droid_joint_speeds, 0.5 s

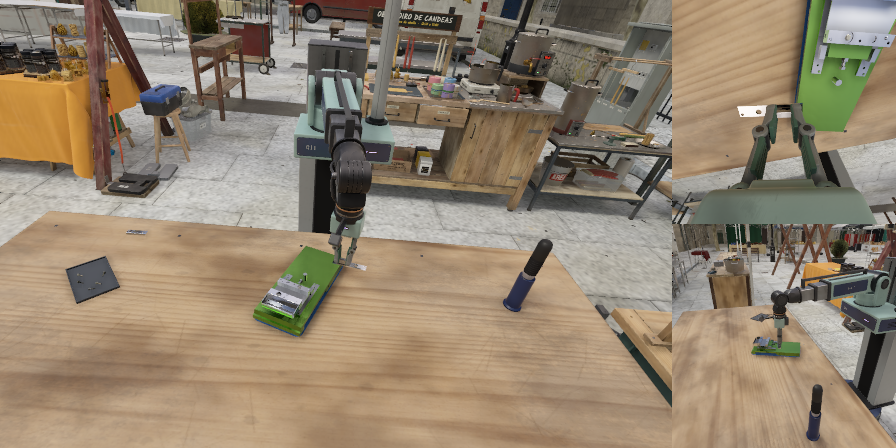R joints -5 86 54 54 0 -86 21, 612 51 129, -1 0 -100, -27 -96 0, 17. Torso joints 670. Base. Camera 1270 -1 686, -82 3 -57, -1 100 8

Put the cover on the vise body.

[0.32, -0.03, 0.033, 0.033, 0.01, 0.03, -0.18, 1.00, 0.000, 0.000, 0.000, 0.000]
